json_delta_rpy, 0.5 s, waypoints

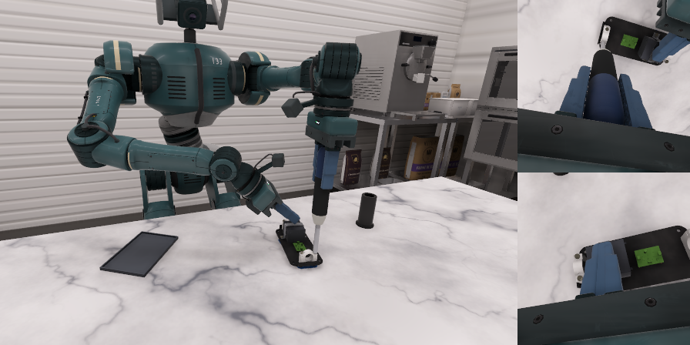R 512 131 61, 21 74 -64, 96 -27 0, 0. L 620 121 194, -1 -2 -100, -98 20 0, 31. Base. Camera 1051 -213 373, -86 40 -31, 41 91 4

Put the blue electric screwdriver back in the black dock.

{"right": {"position": {"x": 0.2, "y": 0.4, "z": -1.0}, "rotation": {"roll": 0.0, "pitch": 0.1, "yaw": 0.0}}, "left": {"position": {"x": 0.7, "y": 0.0, "z": -6.0}, "rotation": {"roll": -0.1, "pitch": 0.0, "yaw": 0.2}, "grip": 0.01}, "base": {"forward": 0.0, "left": -0.6, "turn_left": 0.0}}
